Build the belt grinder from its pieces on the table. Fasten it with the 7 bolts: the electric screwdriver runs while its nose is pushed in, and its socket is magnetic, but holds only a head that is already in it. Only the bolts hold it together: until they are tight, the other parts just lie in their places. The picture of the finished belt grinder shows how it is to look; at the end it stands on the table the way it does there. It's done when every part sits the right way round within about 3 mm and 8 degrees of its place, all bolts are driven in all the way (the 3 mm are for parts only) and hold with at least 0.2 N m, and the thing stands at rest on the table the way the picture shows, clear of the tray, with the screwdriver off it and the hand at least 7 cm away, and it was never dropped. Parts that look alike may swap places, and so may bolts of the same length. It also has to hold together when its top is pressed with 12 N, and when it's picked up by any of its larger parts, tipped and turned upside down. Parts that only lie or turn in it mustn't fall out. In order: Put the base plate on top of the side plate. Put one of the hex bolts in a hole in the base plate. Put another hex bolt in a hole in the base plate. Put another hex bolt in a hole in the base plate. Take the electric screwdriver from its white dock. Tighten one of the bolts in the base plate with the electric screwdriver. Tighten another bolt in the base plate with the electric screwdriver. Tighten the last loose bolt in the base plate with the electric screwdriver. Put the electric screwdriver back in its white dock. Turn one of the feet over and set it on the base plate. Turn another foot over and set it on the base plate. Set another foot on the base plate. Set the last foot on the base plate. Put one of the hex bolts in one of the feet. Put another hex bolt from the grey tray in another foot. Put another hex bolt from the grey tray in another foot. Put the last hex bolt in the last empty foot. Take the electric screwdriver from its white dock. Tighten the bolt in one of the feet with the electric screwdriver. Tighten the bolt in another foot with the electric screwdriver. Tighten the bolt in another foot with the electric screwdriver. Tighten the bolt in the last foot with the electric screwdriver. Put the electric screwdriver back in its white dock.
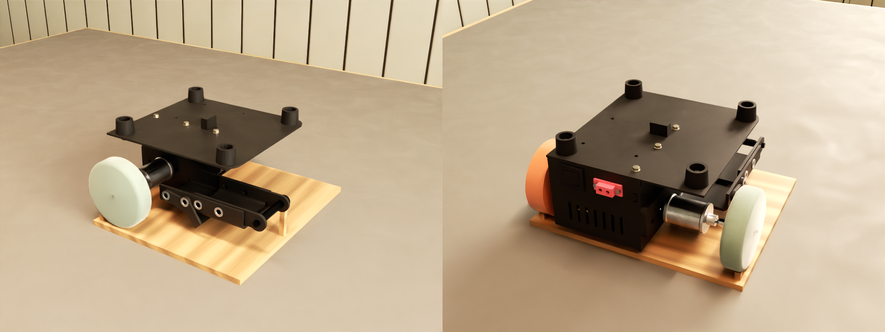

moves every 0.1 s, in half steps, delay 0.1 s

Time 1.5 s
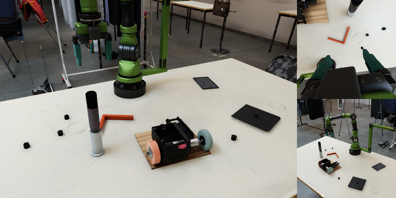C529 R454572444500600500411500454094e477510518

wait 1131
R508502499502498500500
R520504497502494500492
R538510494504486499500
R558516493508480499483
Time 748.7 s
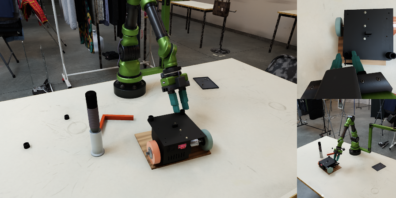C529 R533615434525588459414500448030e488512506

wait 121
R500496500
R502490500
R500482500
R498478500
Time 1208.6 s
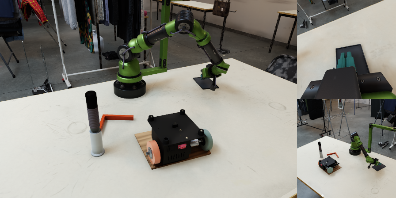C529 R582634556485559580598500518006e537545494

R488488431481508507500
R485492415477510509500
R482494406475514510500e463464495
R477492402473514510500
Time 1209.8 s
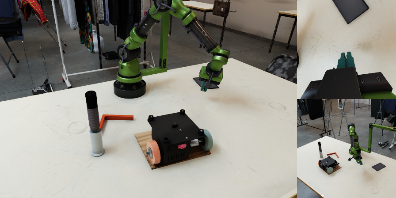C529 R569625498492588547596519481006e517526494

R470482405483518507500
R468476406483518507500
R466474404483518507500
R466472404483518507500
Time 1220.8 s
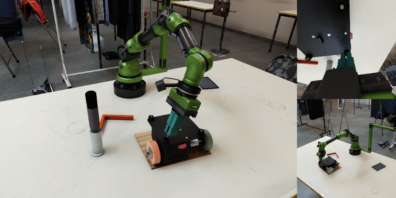C529 R518610393470594485543499410006e521542477

R498512500
R500508500
hold
hold
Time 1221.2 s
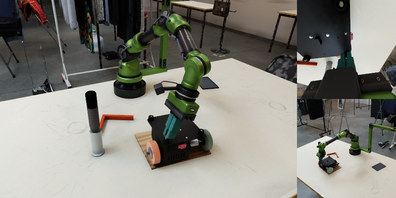C529 R517613393470594485543499410006e522543476

R500500500
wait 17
R500502500
R500504500
R500506500
R502504500
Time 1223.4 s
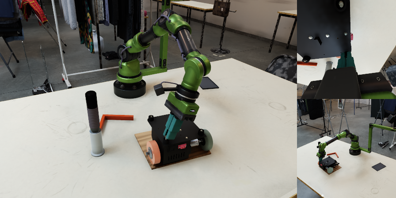C529 R517613393470594485543499410006e522543476

hold
R502498502
R500498502
R498500502
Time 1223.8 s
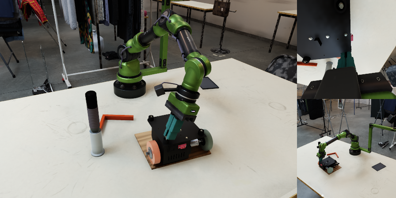C529 R517614393470594485543499410006e522543476

R496500501
R496500499
R497500496
R501500496
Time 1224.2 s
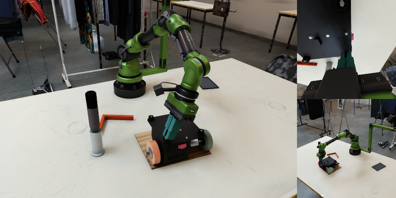C529 R516614393470594485543499410006e522543476

hold
R502500498
R502500500
R502500502
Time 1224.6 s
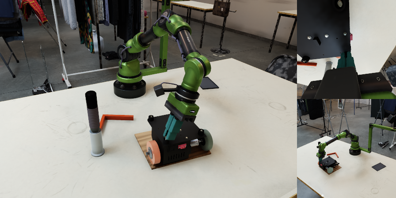C529 R517614392470594485543499410006e522543476

R500500502
R498500500
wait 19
R500500500500500500515
R500500500500500500505
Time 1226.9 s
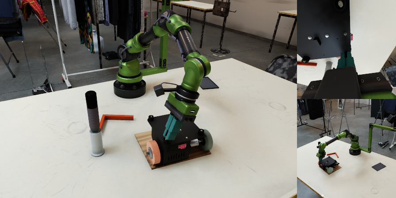C529 R517614392470594485543499410006e522543476

hold
hold
hold
hold
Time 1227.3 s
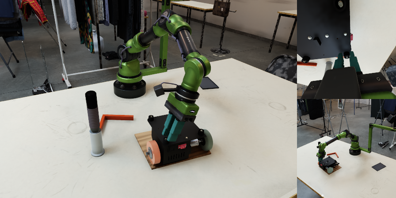C529 R517614392470594485543499410015e522543476

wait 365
R500498500
R502494502
R502486502
R502480502500498500504
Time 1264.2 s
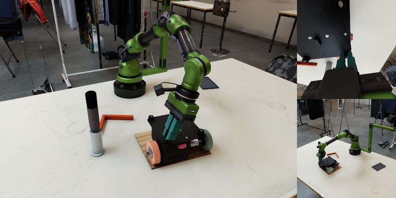C529 R517613392470594485543499410011e522543476

R500476502502494500500
R497470507504486499505
R490468512508476497500
R484466515510466497506
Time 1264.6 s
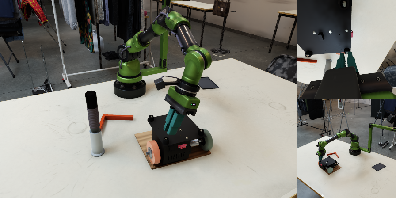C529 R517608393471594485548500412016e520540478

R478464517510458497500
R475464520512450496506
R473466520512446496500
R473468520510446497506
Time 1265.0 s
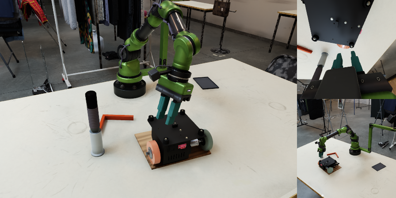C529 R513600397478596484573505431028e514532482

R473468520506446499500e474468530
R471468521504446499506
R473472520504444499500
R471474521502446500506
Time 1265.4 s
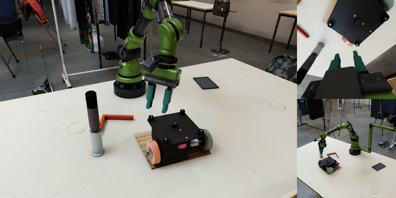C529 R506593402487597482594506467040e507524488

R473474520502446502500
R472476518500446502505
R472478518500446502500
R472478518501446504506
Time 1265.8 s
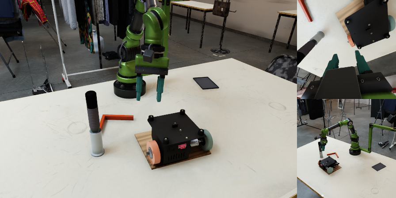C529 R500587406494598479599507508051e498518494

R470480517499446504500
R472482516499446504500
R472484516499446504500
R470486515499446504503
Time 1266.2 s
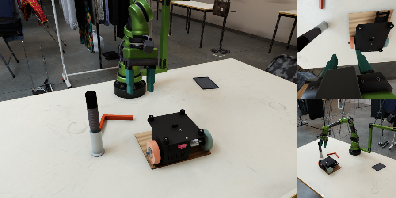C529 R495583409500597477590510542057e491514500

R470490513499446506500
R469490509497444507500
R471492506497444507500
R471492506497446508500
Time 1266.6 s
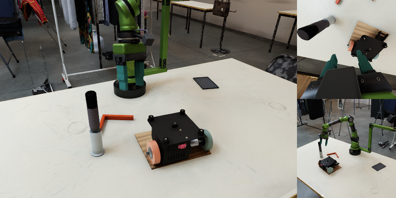C529 R487580412506597477561515578060e486513503

R468494505498446510500
R468496505496446511500
R470498502496446513500
R470500500496446517500
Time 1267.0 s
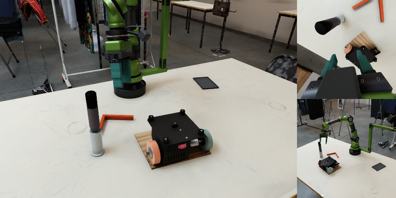C529 R480579414509597477523520595060e484512503

R467504497497448519500
R465506495497450521500
R467506495497450523500
R469504493496450525500
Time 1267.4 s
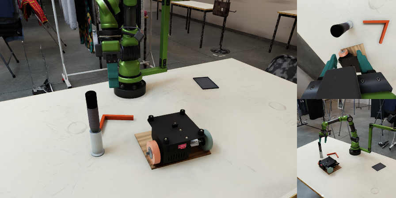C529 R473580413504597478481523596060e483512502

R468504491498452527500
R468504491498454529500
R470504490498454529500
R472502490500456526500
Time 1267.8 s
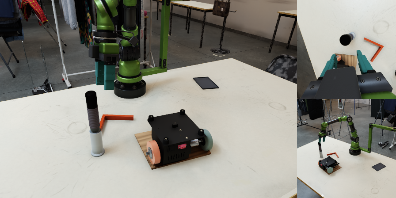C529 R467581412495597476448518584060e483513501

R475500492500464524500
R481500493499472520500
R489500494500480514500
R493500495501488508500
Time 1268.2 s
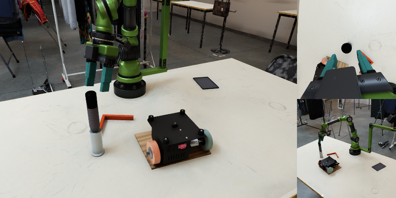C529 R461581409483594472421504562060e483513501

hold
hold
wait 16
R498502500
R498510498
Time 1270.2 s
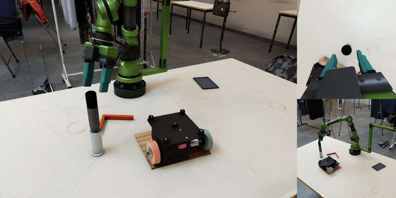C529 R460581409481594471418501558060e483513501

R495520497e513504490
R493536491
R492550485502500500503e520514469
R487556484e524518460
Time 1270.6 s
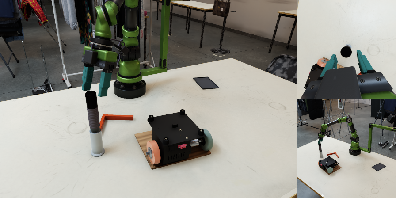C529 R459584408481594471418501558060e485514498

R489554483500500498493
R490546487
R493534491500500500487
R497520494
